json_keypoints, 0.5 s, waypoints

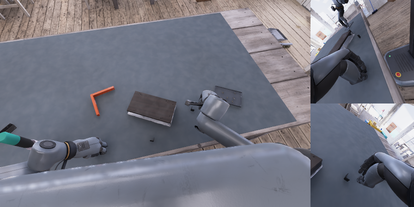R 400 -273 56, 0 0 -100, 87 -48 0, 10, tips 17 34 124, 25 60 124, 6 60 124, -13 40 67. L 242 228 19, -1 0 -100, -34 94 0, 10, tips 17 -34 124, 25 -60 124, 6 -60 125, -13 -40 67. Base. Camera 113 -8 692, 45 -6 -89, -12 -99 0
{"right": {"points": [399.9, -273.2, 175.5, 386.9, -265.4, 55.6, 413.1, -280.0, 55.5], "thumb": [16.7, 33.7, 123.9], "index": [24.7, 60.1, 124.4], "middle": [5.6, 60.3, 124.3], "ring": [-13.1, 40.3, 66.9]}, "left": {"points": [242.3, 228.6, 139.2, 236.6, 242.1, 19.1, 246.7, 213.9, 19.2], "thumb": [16.6, -33.5, 123.7], "index": [24.7, -60.2, 124.2], "middle": [5.6, -59.7, 124.7], "ring": [-13.1, -40.1, 66.5]}, "base": [0.0, 0.0, 0.000]}

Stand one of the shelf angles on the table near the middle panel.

{"right": {"points": [399.8, -273.2, 175.6, 386.9, -265.6, 55.6, 412.9, -280.0, 55.6], "thumb": [16.8, 34.0, 123.3], "index": [25.1, 59.7, 124.7], "middle": [5.6, 60.4, 125.1], "ring": [-13.2, 40.2, 67.0]}, "left": {"points": [242.1, 228.2, 135.1, 236.4, 241.8, 15.1, 246.5, 213.6, 15.2], "thumb": [16.7, -33.6, 123.7], "index": [24.5, -59.8, 124.2], "middle": [5.6, -59.5, 124.3], "ring": [-13.3, -40.0, 66.1]}, "base": [0.0, 0.1, 0.000]}
